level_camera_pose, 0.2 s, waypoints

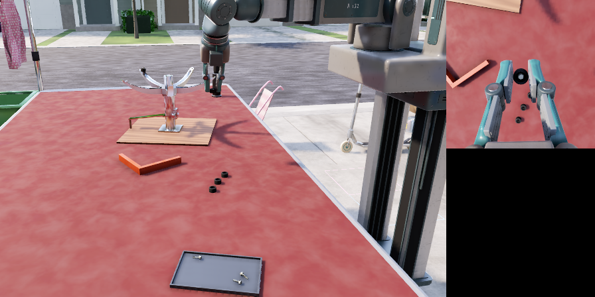R -27 232 1075, -6 91 40, 99 1 12, 18. Base. Camera 456, 0 36 93, 100 0 0
R493558519494591540599501512018 B500500500

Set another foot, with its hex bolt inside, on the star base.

R489555536499591541600501500013
